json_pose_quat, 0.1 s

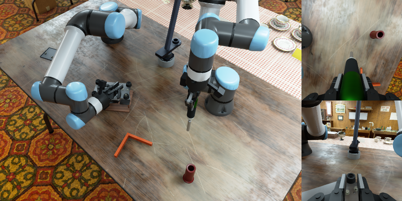R 425 52 924, -97 -17 -17, -18 98 6, 19. L 381 441 1102, 0 0 -100, 96 27 0, 31. Camera 924 740 1859, -46 -43 -78, -68 73 0
{"right": {"position": [0.425, 0.052, 0.924], "rotation": [0.643, 0.087, -0.760, 0.037], "gripper": 0.019}, "left": {"position": [0.381, 0.441, 1.102], "rotation": [0.000, 0.605, 0.796, -0.003], "gripper": 0.031}}

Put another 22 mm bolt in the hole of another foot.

{"right": {"position": [0.426, 0.004, 0.932], "rotation": [0.618, 0.114, -0.778, 0.020]}, "left": {"position": [0.381, 0.441, 1.103], "rotation": [-0.001, 0.605, 0.796, -0.001], "gripper": 0.001}}
